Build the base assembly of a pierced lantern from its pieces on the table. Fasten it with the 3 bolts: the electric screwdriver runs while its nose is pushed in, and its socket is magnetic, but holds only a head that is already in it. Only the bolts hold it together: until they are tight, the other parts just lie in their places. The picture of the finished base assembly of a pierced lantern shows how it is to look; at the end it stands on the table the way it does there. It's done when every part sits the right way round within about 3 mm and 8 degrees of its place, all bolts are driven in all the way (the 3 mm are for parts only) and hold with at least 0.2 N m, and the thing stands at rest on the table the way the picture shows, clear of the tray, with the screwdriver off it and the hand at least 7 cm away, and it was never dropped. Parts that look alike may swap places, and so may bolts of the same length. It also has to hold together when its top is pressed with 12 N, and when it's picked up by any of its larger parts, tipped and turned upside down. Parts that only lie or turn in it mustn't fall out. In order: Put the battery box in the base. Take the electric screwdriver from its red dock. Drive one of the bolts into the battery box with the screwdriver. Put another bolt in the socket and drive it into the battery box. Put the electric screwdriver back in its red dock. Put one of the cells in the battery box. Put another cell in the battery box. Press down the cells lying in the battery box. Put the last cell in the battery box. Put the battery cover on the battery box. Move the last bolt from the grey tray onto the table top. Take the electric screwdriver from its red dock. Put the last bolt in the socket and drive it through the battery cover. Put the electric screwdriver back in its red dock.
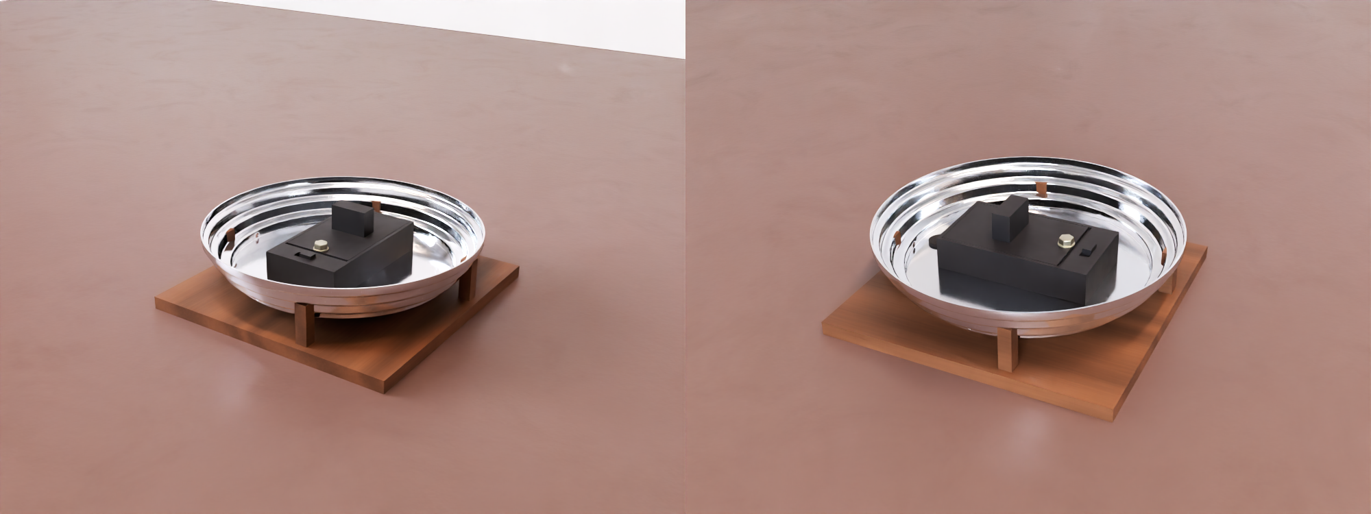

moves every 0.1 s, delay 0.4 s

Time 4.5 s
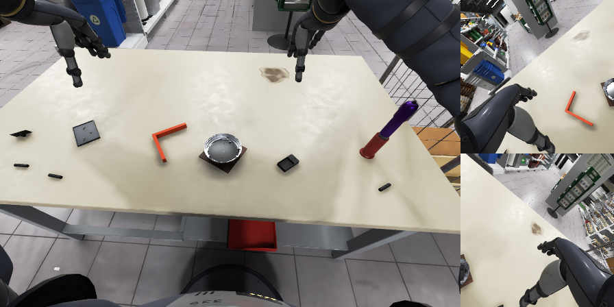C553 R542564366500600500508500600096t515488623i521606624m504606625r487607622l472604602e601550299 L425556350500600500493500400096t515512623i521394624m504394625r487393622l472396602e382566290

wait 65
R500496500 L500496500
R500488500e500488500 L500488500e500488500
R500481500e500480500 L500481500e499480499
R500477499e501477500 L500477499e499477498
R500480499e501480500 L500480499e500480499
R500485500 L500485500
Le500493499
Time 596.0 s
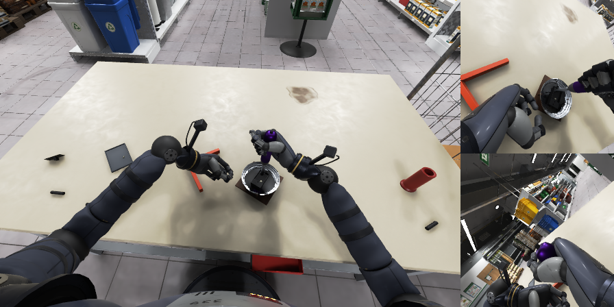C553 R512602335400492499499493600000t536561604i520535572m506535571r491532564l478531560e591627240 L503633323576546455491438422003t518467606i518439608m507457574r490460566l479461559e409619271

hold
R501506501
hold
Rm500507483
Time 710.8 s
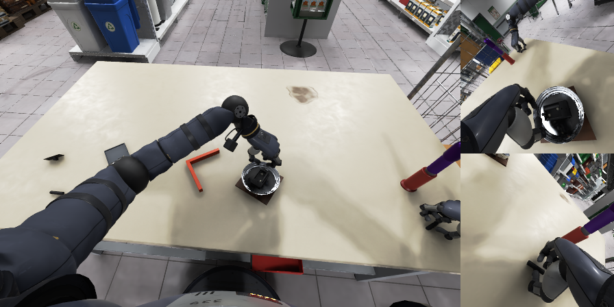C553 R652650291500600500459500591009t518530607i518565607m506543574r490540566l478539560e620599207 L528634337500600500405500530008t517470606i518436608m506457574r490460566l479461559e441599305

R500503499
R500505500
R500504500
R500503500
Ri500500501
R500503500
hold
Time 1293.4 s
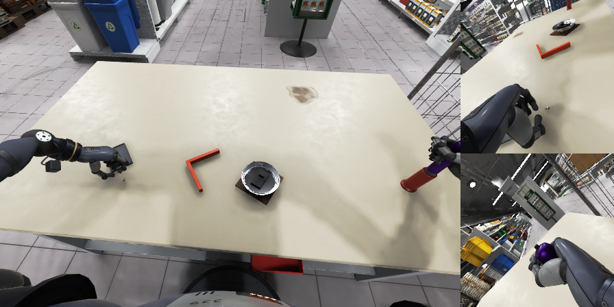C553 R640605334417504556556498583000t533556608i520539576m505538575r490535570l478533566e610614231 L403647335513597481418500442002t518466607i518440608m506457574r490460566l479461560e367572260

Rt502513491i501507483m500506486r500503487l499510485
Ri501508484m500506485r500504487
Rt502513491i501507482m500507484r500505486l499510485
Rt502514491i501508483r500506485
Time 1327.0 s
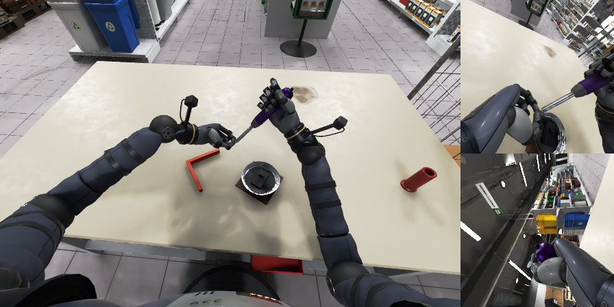C553 R523571353430429498492505600000t534560605i520536572m505535571r491532564l478531561e567630254 L505620346583544467482465408000t518459606i520447607m507456565r490458557l478459552e402605285

Ri501508479
hold
hold
hold
hold
Rm501508480
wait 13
Rr499509488
hold
hold
hold
hold
hold
hold
hold
hold
hold
Lt501498499
hold
hold
hold
Lt500497499
hold
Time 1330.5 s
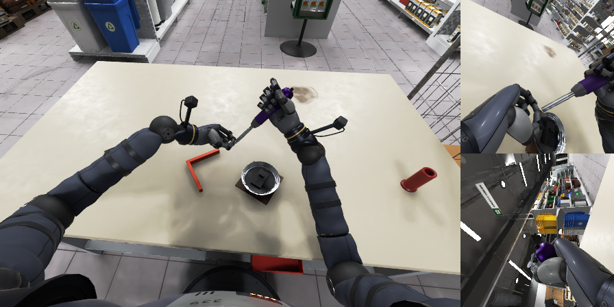C553 R523571353430429498492505600000t534560605i520536572m506535571r491532564l478531561e567630254 L505620345584544467482465408000t519459606i520447607m507456565r490458557l478459552e401605285

Rm500508480
hold
hold
hold
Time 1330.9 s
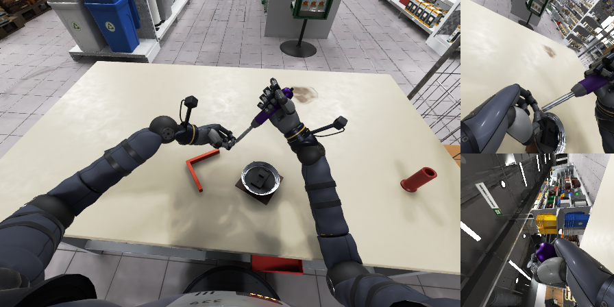C553 R523571353430429498492505600000t534560605i520536572m506535571r491532564l478531561e567630254 L505620345584544467482465408000t519459606i520447607m507456565r490458557l478459552e401605285

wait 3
Rr500509489l499509490 L501499500502498497500
L501498500505495493500e496505490
L501497500505496494500
L501498500
L501499501498502499500
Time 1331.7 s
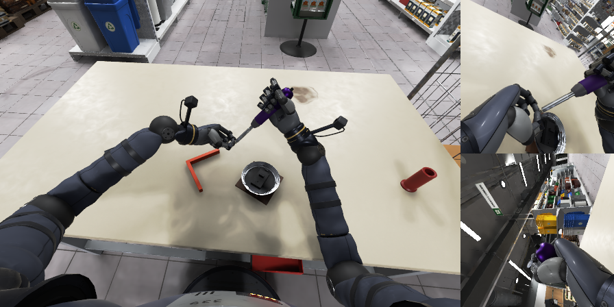C553 R523571353430429498492505600000t534560605i520536572m505535571r491532564l478531561e567630254 L505620345585543468483466408000t519459606i520447607m507456565r490458557l478459552e401605284

Rl500509489 L501500500496504499500
L500500500499501500500t500497498
L500499499504495501500
L500499499505494501500
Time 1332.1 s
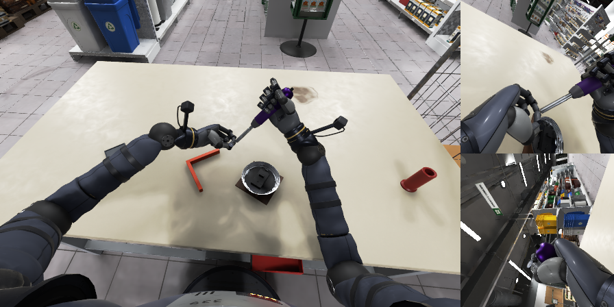C553 R523571353430429498492505600000t534560605i520536572m505535571r491532564l478531561e567630254 L506619346588539473484470406000t519459606i520447607m507456565r490458557l478459552e400606282

hold
L501499501498502500500
Rm501508480 L501500501494507499500
L500500500498503500500
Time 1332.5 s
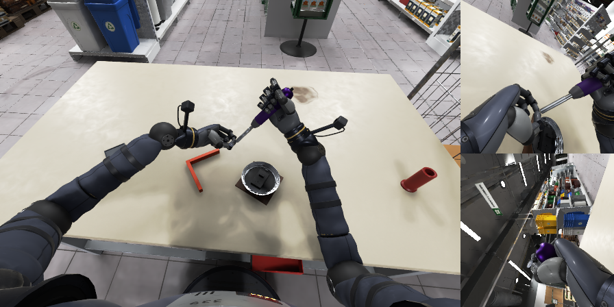C553 R523571353430429498492505600000t534560605i520536572m505535571r491532564l478531561e567630254 L506619346588540476486472405000t518459606i520447607m507456565r490458557l478459552e400607281

L499499498504495501500
Le496500495
L500499499500500500500
L501500501499502499500
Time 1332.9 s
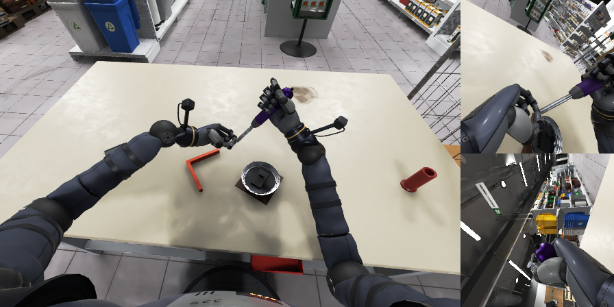C553 R523572353430429498492504600000t534560605i520536572m506535571r491532564l478531561e567630254 L506619346587539470482468407000t518459606i520447607m507456565r490458557l478459552e401606283

hold
Rl500509489
hold
hold
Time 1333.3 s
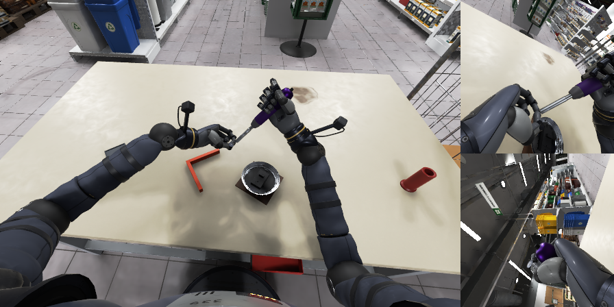C553 R523572353430429498492505600000t534560605i520536572m506535571r491532564l478531561e567630254 L506619346588540474485471406000t518459606i520447607m507456565r490458557l478459552e400606282

hold
hold
hold
hold
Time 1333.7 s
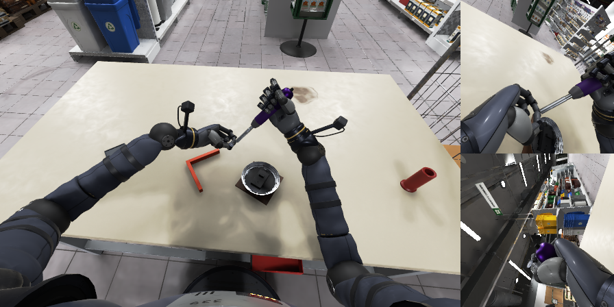C553 R523572353430429498492505600000t534560605i520536572m506535571r491532564l478531561e567630254 L506619346588539474485471406000t518459606i520447607m507456565r490458557l478459552e400606282

hold
Lt501497498
hold
Rr499509488
hold
hold
hold
hold
hold
hold
Rr499509489
hold
hold
hold
hold
hold
hold
Rr500509489
hold
hold
Rm500508480
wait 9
Rl501509490
hold
hold
hold
hold
Rl500509490
Rr499509489
hold
hold
hold
hold
Rm501508480l499509489
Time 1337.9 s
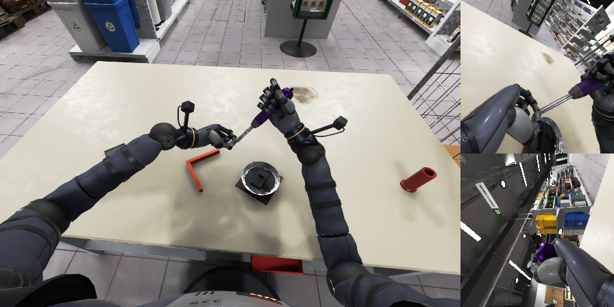C553 R523572353430429498492505600000t534560605i520536572m505535571r491532564l478531561e567630254 L506619346588539474485471406000t519459606i520447607m507456565r490458557l478459552e400606282

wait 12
Rr500509489
hold
Rl500509489
hold
hold
hold
hold
hold
hold
hold
hold
Lt500498499i500502499
Lt500499500i500501500
Lt500501500i500499500
Lt500503500i500497500
hold
Rr499509489
L499500500t500503500i500497500m500500501r500500501l500500501
L498502499t499503500i499497500m500501505r500501504l500500503
L495504498500500501500t500504500i499496500m500500506l501502505
L491506494499501502500t500503500m500500506
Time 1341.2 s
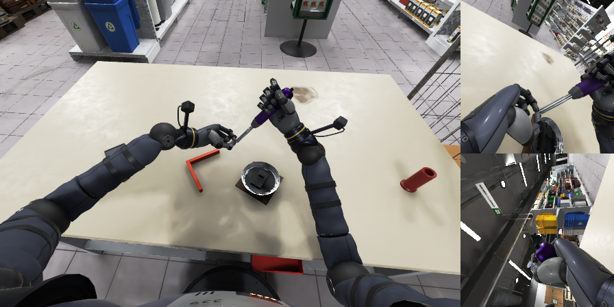C553 R523572353430429498492505600000t534560605i520536572m506535571r491532564l478531561e567630254 L506619346588539474485471406000t518461606i519444607m507456565r490458557l478459552e400606282

R499499498500500499500 L487509488497502503500m500500505r500502503l500501502
R497500494500500496500 L485512480495504505500m500500502r500502503l500500502
R495502489500501493500 L486514471493505507500m500500502r500501503l500500502
R493506483501501488500 L489513463492506509500r500500502
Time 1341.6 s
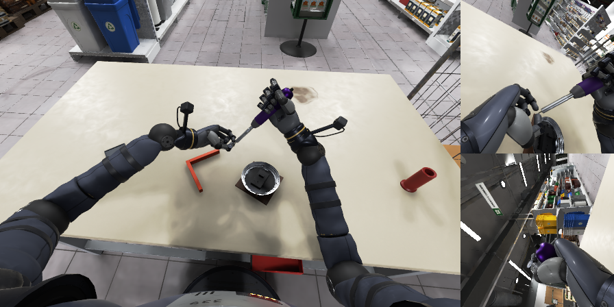C553 R523572353430429498492505600000t534560605i520536572m506535571r491532564l478531561e567630254 L504620345588540473485470406001t518465606i519440607m507456570r490459561l479460556e398605281

R491510477501501483500m500509481 L493512458491507511500l500500501
R490517470501501478500l501509490 L498510461491507510500r500499501
R489521467501501475500 L502507467493506508500r500499501l500500501
R487523471501501476500 L502505477495504506500
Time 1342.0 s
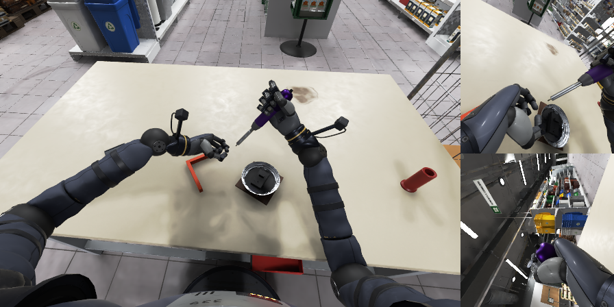C553 R521573350425434498493505600000t534560605i520536572m506535571r491532564l478531561e573630251 L498626335582545465483461410003t518466606i518439607m507456573r490461564l479460558e392602277

R488523477501501479500l499511489 L501503486497503504500r500500501
R491521484501501484500 L501501494
R495517490501501489500 L501500498
R498512495501500494500
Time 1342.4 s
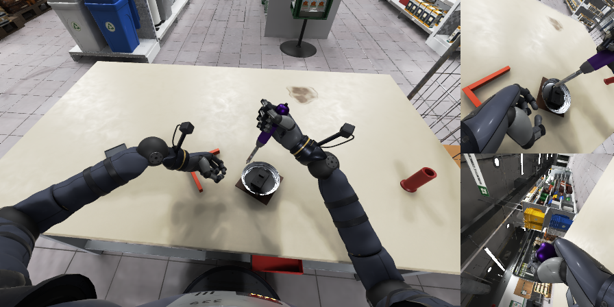C553 R516582337407463499497506600000t534560605i520536572m505535571r491532564l479531561e593624244 L497630319572551453481449416003t518466606i518439607m507456574r490460565l478460559e390601276

R499508498
R499504500
R499501501
R500500501500500498500
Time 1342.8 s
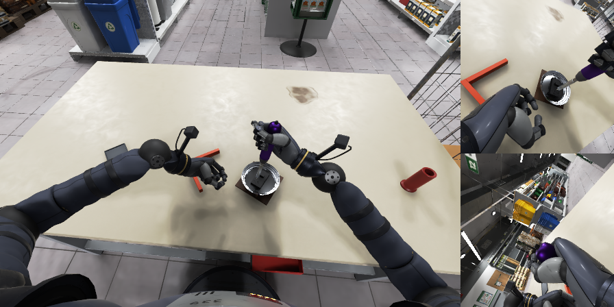C553 R512592331402482500500505600000t534560605i520536572m505535571r491532564l478531561e602620242 L497631316570551450481447418003t518466606i518439607m507456574r490460566l478460560e390601276

hold
hold
hold
Ri502508479
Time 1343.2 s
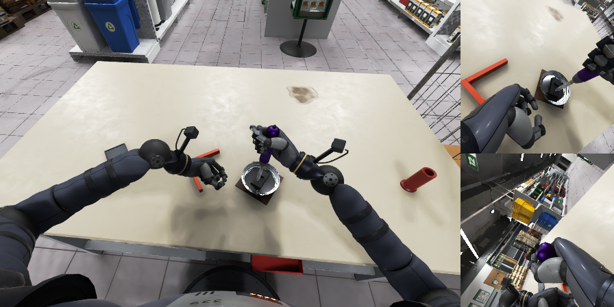C553 R512593331402483500499505600000t534560605i520536572m505535571r491532564l478531561e601621241 L497631316570551450481447418003t518466606i518439607m507456574r490460566l478460560e390601276

Rr500509489
Rl498511488
hold
hold
Ri501508479
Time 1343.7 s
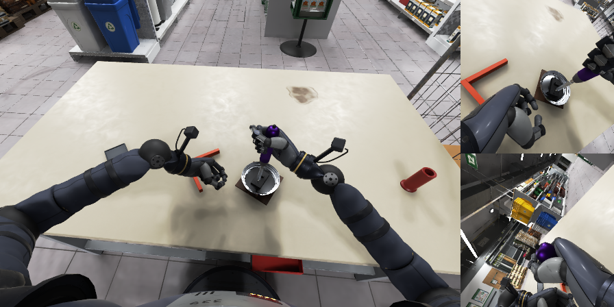C553 R512593331401484500499505600000t534560605i520536572m505535571r491532564l478531561e602620242 L497631316570551450481447418003t518466606i518439607m507456574r490460566l478460560e390601276

Rl499511489
hold
hold
Rm501508480
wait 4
Rr499509489
hold
hold
hold
Rl500511488
hold
hold
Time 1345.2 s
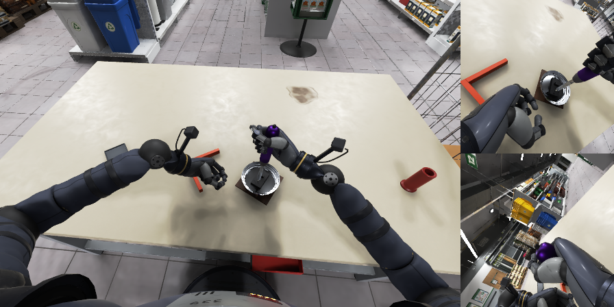C553 R512593331401484500499505600000t534560605i520536572m506535571r491532564l479531561e602620242 L497631316570551450481447418003t518466606i518439607m507456574r490460566l478460560e390601276

hold
Rl500510489
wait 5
Ri501508479l499509489
hold
hold
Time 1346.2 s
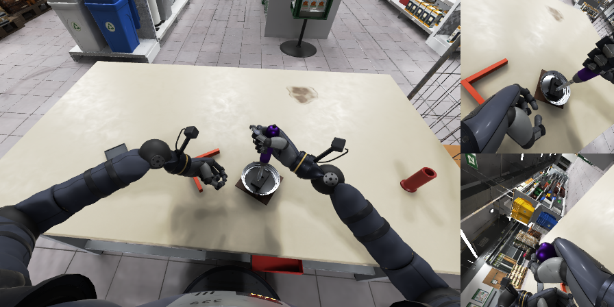C553 R512593331401484500499505600000t534560605i520536572m506535571r491532564l479531561e602620242 L497631316570551450481447418003t518466606i518439607m507456574r490460566l478460560e390601276

hold
hold
Rl500509490
hold
Rm500509481
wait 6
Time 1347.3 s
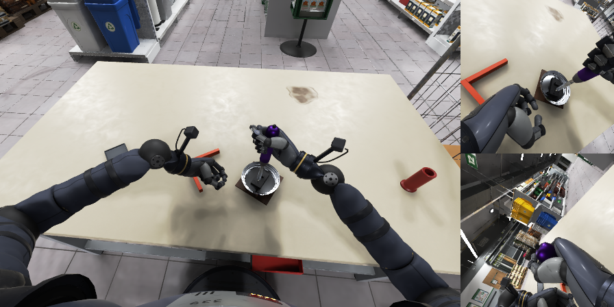C553 R512593331401484500499505600000t534560605i520536572m505535571r491532564l478531561e602620242 L497631316570551450481447418003t518466606i518439607m507456574r490460566l478460560e390601276

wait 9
Rr500509489
hold
hold
hold
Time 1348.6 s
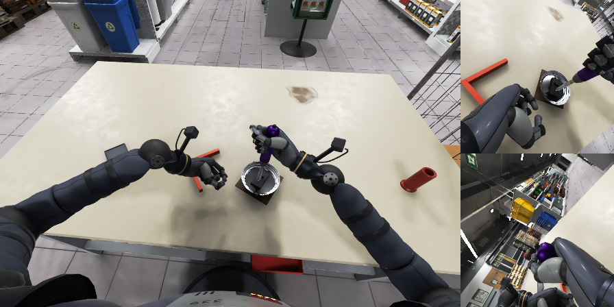C553 R512593331401484500499505600000t534560605i520536572m505535571r491532564l478531561e602620242 L497631316570551450481447418003t518466606i518439607m507456574r490460566l478460560e390601276

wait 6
Rm501508480r499509489
Rl501509490
hold
hold
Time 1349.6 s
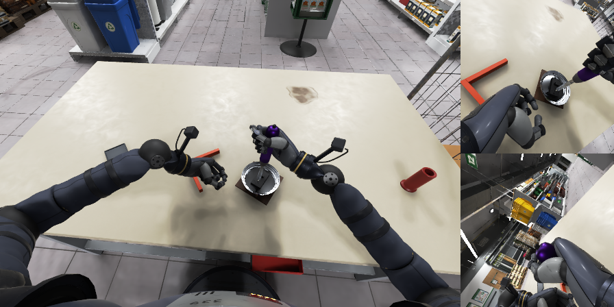C553 R512593331401484500499505600000t534560605i520536572m506535571r491532564l479531561e602620242 L497631316570551450481447418003t518466606i518439607m507456574r490460566l478460560e390601276

hold
Rl499511489
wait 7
Rl498511489
hold
hold
hold
Rl499511489
